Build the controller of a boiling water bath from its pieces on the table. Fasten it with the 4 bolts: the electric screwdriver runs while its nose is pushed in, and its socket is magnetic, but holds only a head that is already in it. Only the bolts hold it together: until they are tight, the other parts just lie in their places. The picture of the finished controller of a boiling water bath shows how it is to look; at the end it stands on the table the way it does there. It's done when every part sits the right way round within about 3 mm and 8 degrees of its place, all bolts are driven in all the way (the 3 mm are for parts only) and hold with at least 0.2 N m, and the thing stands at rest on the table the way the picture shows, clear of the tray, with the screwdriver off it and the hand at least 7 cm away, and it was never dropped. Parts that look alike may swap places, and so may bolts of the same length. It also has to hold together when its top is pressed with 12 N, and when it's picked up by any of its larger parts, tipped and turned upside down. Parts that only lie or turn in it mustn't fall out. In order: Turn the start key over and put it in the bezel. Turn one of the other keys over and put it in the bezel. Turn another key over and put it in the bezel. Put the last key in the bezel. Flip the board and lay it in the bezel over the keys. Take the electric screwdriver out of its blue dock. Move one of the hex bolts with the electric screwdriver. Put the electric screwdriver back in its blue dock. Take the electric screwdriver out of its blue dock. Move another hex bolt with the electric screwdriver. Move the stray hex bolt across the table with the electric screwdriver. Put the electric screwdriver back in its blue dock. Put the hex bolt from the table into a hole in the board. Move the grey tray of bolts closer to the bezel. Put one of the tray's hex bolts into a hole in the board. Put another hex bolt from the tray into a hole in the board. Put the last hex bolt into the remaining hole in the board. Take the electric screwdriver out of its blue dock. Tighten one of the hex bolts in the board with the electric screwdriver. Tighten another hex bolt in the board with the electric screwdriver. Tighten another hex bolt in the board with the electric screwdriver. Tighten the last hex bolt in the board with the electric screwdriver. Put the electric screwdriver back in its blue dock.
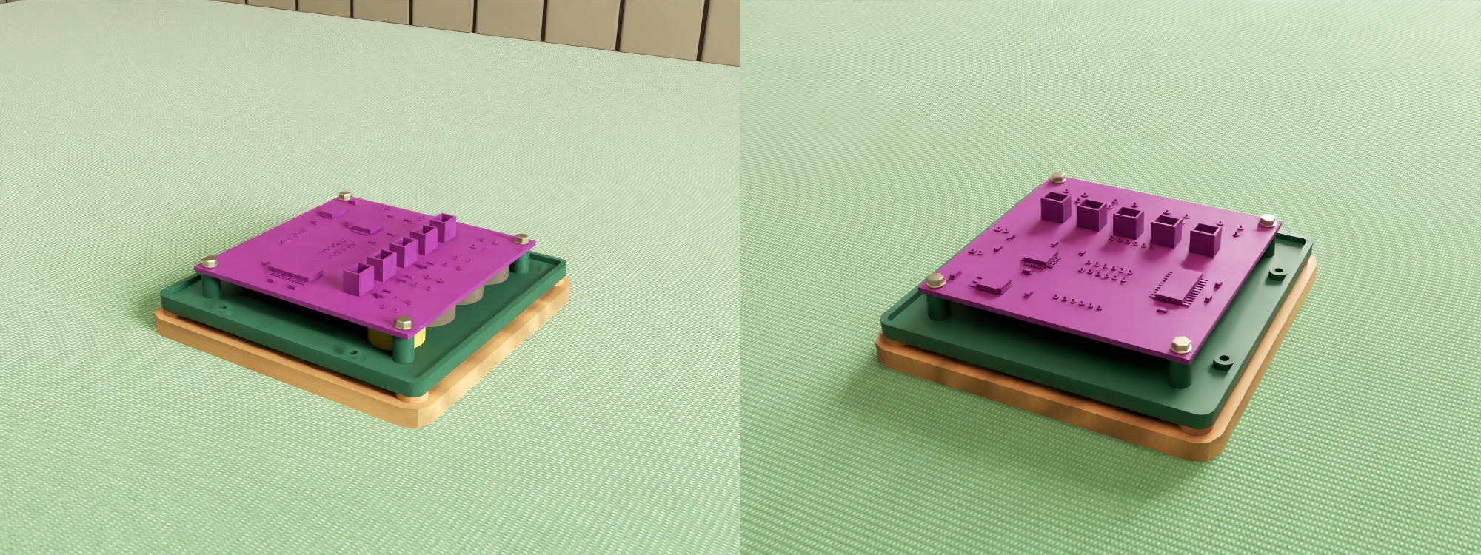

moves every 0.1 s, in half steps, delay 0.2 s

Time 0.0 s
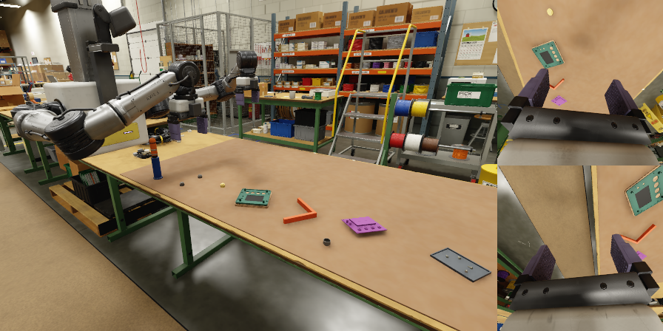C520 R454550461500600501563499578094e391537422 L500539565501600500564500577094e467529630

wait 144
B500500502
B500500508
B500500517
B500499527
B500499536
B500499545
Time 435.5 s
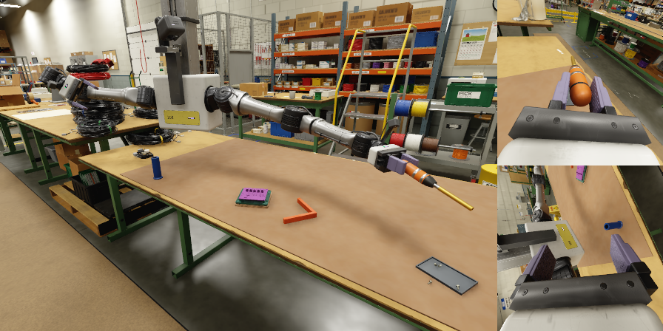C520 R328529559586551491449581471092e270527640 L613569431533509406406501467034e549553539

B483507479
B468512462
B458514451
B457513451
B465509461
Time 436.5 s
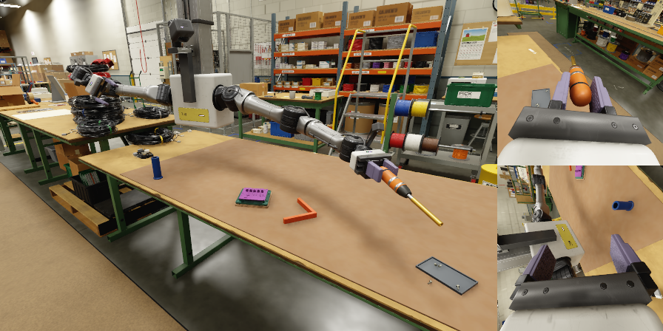C520 R333528593583551475445581480092e290527683 L591569418516509402401501484034e547553536

hold
hold
hold
hold
hold
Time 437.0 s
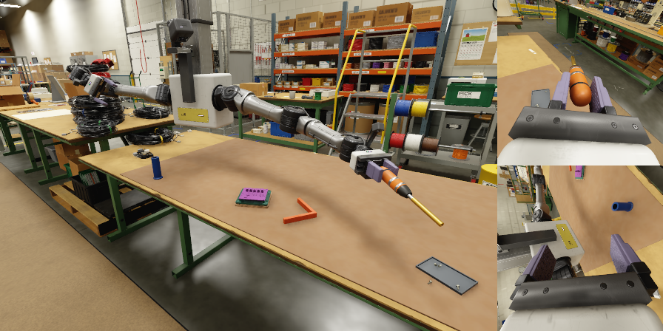C520 R333529593583551476445581480092e290527683 L592569418516509402401501484034e547553535

hold
hold
hold
hold
hold
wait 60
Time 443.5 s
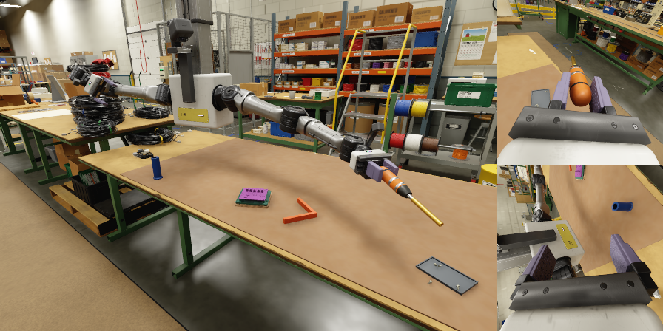C520 R333529593583551476445581480092e290527683 L592569418516509402401501484033e547553535

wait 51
L490498497498502500500
L460496489498510502500
L431492482499516504500
L406490475499522506500
L392490471499526506500
L385490470499528506500
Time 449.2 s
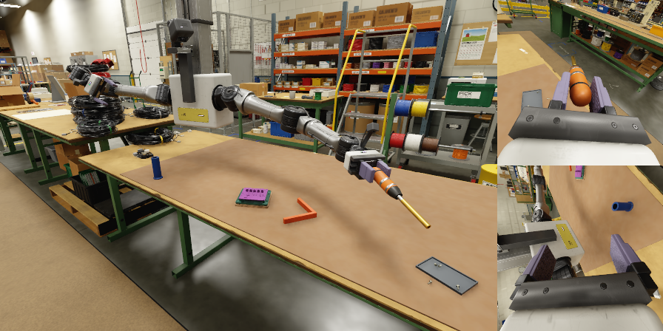C520 R333529593583551476445581480092e290527683 L578568415505509401400498495033e549553537

L386488472497528506500
L386486472497528506500
L388488472497528506500
L386488472499526506500
L385488480499528506500
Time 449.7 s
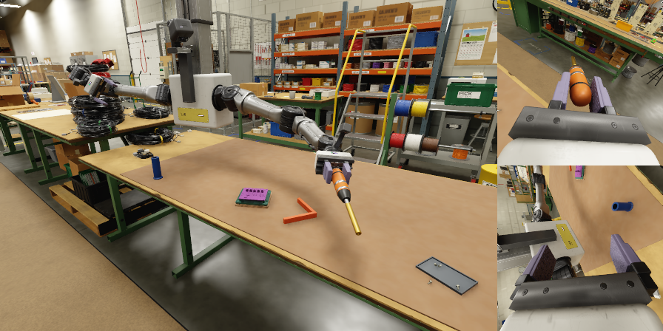C520 R333529593583551476445581480092e290527683 L550565408481508402402492518033e543553532

L385486498497530506500
L388488522499532506500
L397490547499532506500
L405492566499534504500
L408494574499534504500e538488532
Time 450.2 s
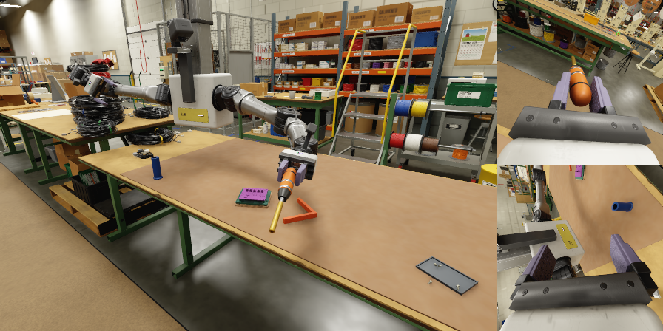C520 R333528593583551476445581480092e290527683 L516562410452505413413487547033e542554532

L408492574499534504500
L408488574500536504500
L406488574500536504500
L408486574499534504500
L409484576499532504500
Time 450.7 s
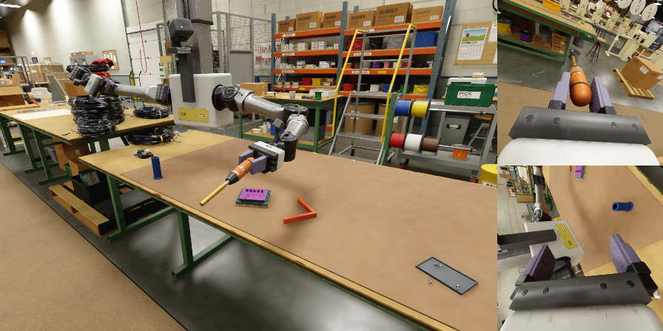C520 R333529593583551476445581480092e290527683 L493560428428504430431484570033e550551538

L411480576500532500500
L410476574498532498500
L412474573498530498500
L413476575500530498500
L413474577500530498500
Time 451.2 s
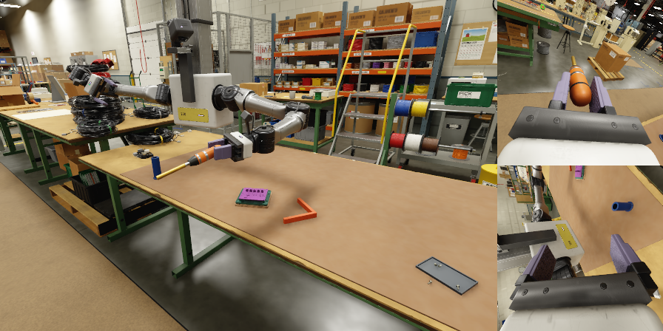C520 R333529593583550476445581480092e290527683 L465555450410503457457485589033e551549539

L413476575498530500500
L415476575498530500500e481498480
L416476573500530498500
L416474573498530496500
L415476575497532494500
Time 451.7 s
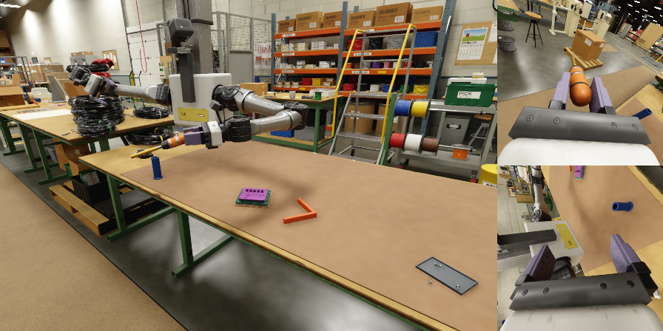C520 R333529593583551476445581480092e290527683 L442549471401505484483486598033e547549535

L415480577497532492500
L415480577495530493500
L415480575495530491500
L415480575497532490500e438486457
L415478575497532490500
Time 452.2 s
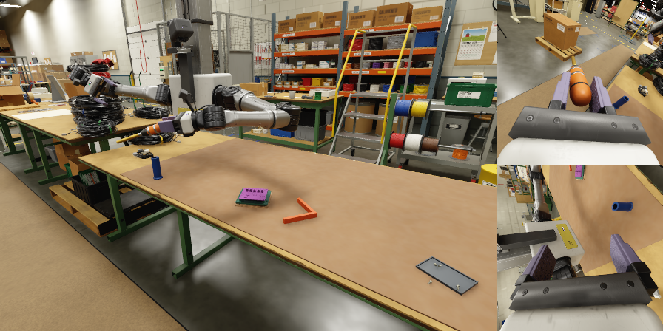C520 R333529593583550476445581480092e290527683 L420544490401513510509489599033e535548525

L417478575495530491500
L420484572493530491500
L424490570493530489500
L428492567490530485500
L431494565488530483500e414468472
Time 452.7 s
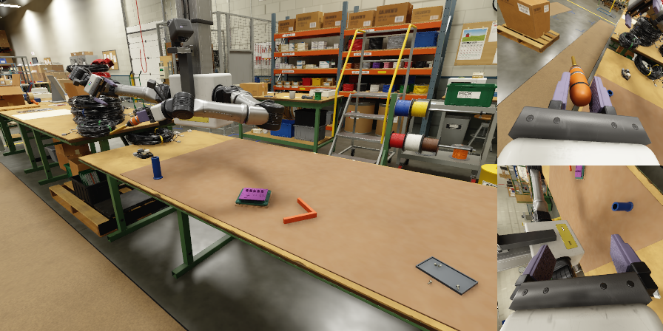C520 R333529593583551476445581480092e290527683 L398540510410524537536491593033e514544514

Re500500500 L433496563488528483500
L435498562488528483500
L439498562488530483500
L445504563488528483500
L458504566486526484500
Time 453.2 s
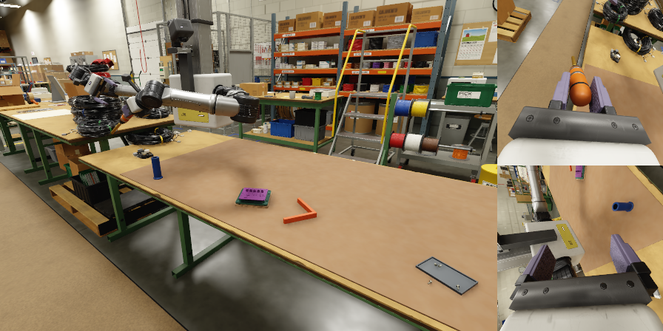C520 R333528593583551476445581480092e290527683 L379539528429543556559493580033e489534508

L472510564482524482500
L484512563480524482500
L490514564480524482500
L494516565480522482500
L498516565478522483500
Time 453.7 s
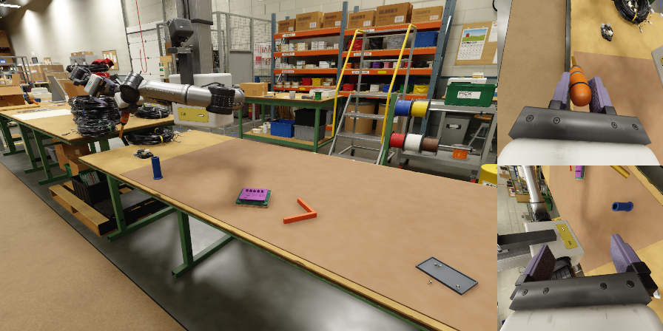C520 R333529593583550476445581480092e290527683 L370542545454564562576493564033e471525509

L504516562477522481500
L509518559478522483500e454458520
L515520555474518485500
L523520552472516485500
L526520549470516486500
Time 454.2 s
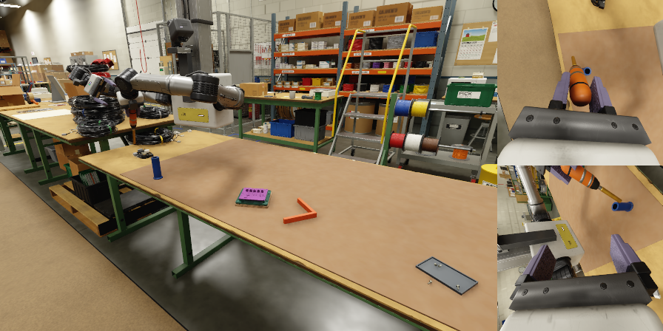C520 R333529593583551476445581480092e290527683 L371547563478582553587491549033e458514514

L528522549470516486500
L530522549472516485500
L529520543474516485500
L522514532480512488500
L513508521487508494500
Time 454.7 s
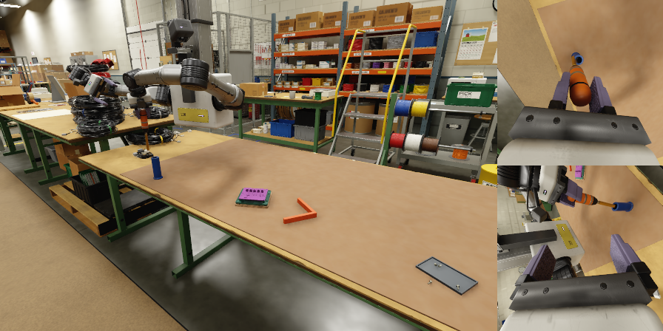C520 R333529593583551476445581480092e290527683 L379554576497596529592491538033e449503521

hold
hold
hold
L500498500
hold
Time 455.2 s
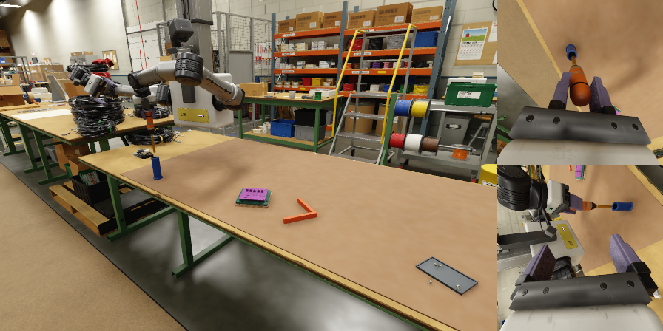C520 R333529593583550476445581480092e290527683 L381555580503598521593490534033e446501523

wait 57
L500500500
L500508500e498496502
L500520500
L500530500
L500540500
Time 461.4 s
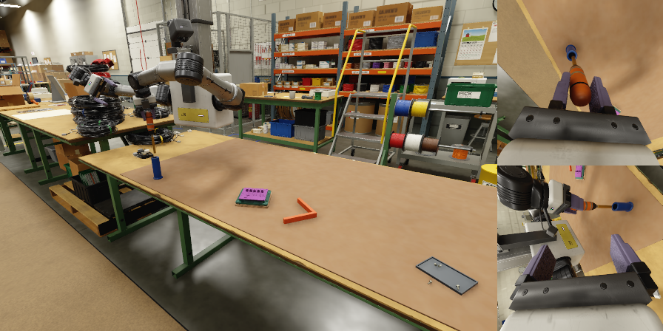C520 R333528593583550476445581480092e290527683 L381558580503598521593490534033e446501523

L498552500
L498562500
L500568500
L500566500
L500564500e486528498
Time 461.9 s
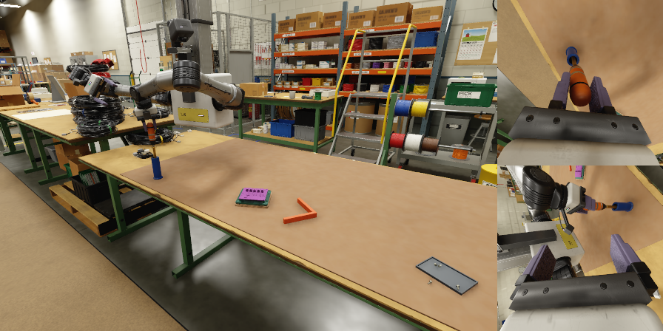C520 R333529593583551476445581480092e290527683 L381573580503598522593490534033e443509521

L500560502
L500544500
L502528498
L500516498
L500510500
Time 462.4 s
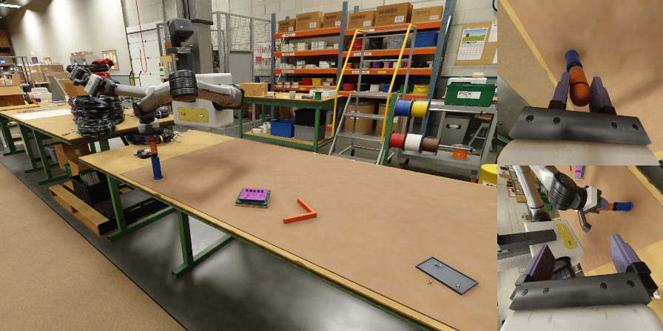C520 R333529593583551476445581480092e290527683 L381587580502598522593490534033e440516520

hold
hold
L502500500
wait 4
L502502500500500500517
hold
L502500502500500498500
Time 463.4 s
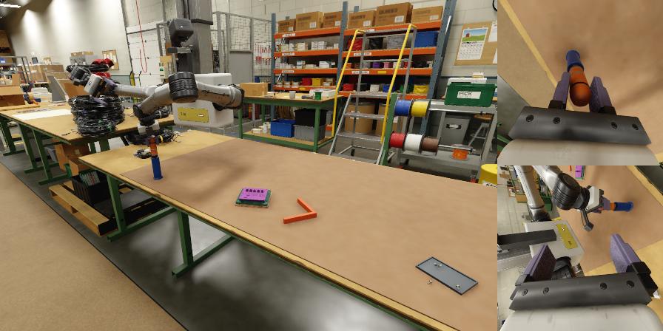C520 R333529593583551476445581480092e290527683 L381589580502598521593491534033e440517520

hold
hold
hold
hold
hold
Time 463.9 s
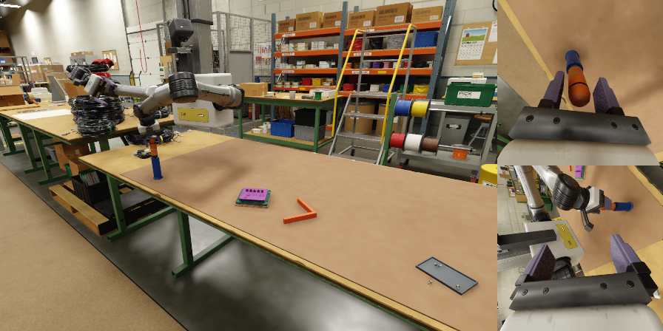C520 R333529593583550476445581480092e290527683 L381589580502598521593490534050e439517520

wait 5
L500500500500500500503
L500508500503500506500
L498518500508500513496
L498522500510498517500
L498520500510498517500
L500514500507500511506
hold
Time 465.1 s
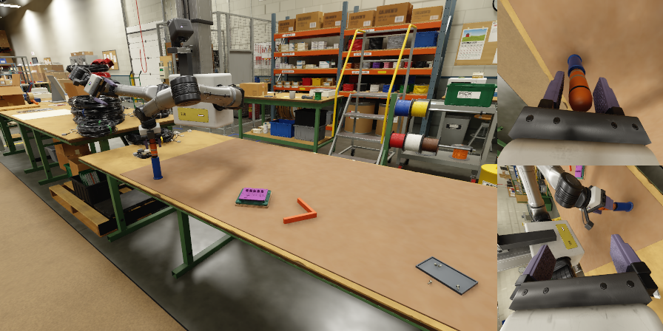C520 R333529593583550476445581480092e290527683 L380592580493596527594497535050e444523517

hold
L498500500500500500460
L500500500500500500460
L500500500500500500460
hold
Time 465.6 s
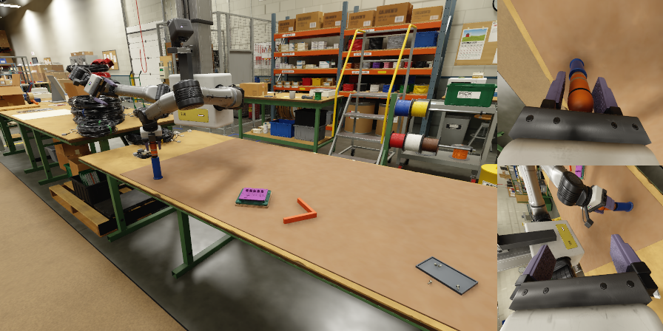C520 R333529593583550476445581480092e290527683 L380593580490595529594500534046e445524517

L500500500500500500461
hold
hold
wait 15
L500492502
L500480502
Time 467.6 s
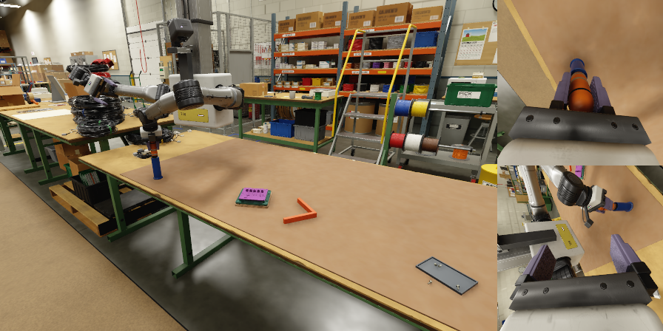C520 R333528593583551476445581480092e290527683 L380593580489595529594500534031e445524517

L500462500
L500442498
L500428498e513454504
L500422500
L498420502
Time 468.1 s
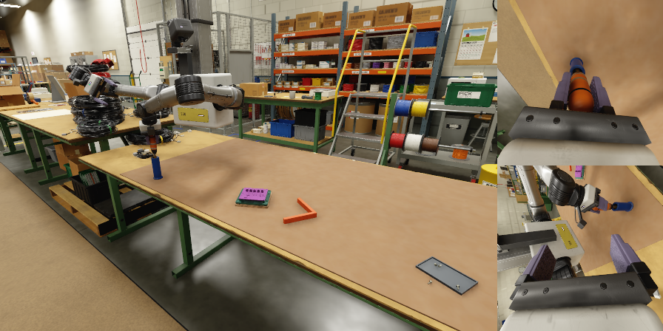C520 R333528593583550476445581480092e290527683 L381582580490595529594500534031e447517517

L498420500
L500430498
L500448498
L500470500
hold
